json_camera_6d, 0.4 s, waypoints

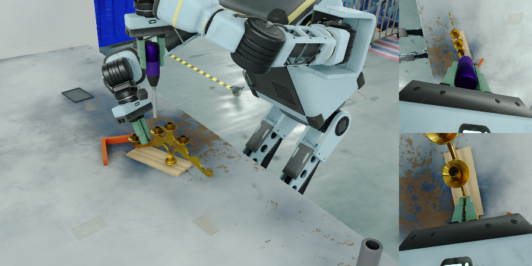R -158 18 1268, 35 91 22, -57 39 -72, 4. L -120 -179 1095, 1 88 47, -92 19 -34, 36. Base. Camera 1442, 1 -88 -48
{"right": {"position": [-0.158, 0.018, 1.268], "rotation": [0.743, -0.121, -0.658, -0.573, 0.393, -0.719], "gripper": 0.004}, "left": {"position": [-0.120, -0.179, 1.095], "rotation": [0.392, 0.427, -0.815, -0.920, 0.189, -0.344], "gripper": 0.036}, "base": [0.000, 0.000, 0.000]}

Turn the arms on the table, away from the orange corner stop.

{"right": {"position": [-0.158, 0.019, 1.267], "rotation": [0.761, -0.133, -0.635, -0.544, 0.402, -0.736], "gripper": 0.000}, "left": {"position": [-0.119, -0.180, 1.095], "rotation": [0.392, 0.427, -0.815, -0.920, 0.188, -0.344], "gripper": 0.000}, "base": [0.000, 0.000, 0.000]}
